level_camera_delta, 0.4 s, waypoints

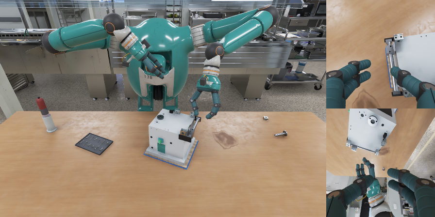R -10 263 668, 67 74 -2, -5 7 100, 24, tips 0 -21 145, 12 20 147, -12 21 147. L 156 391 581, -16 88 -44, -83 12 55, 34, tips 0 26 146, 12 -25 147, -12 -25 147. Base. Camera 607, 0 54 84, 100 0 0

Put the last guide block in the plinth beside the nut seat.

R500502500500500500500t500500500i500500499m500501500 L625518579520475503501t500501500i500500500m500500500
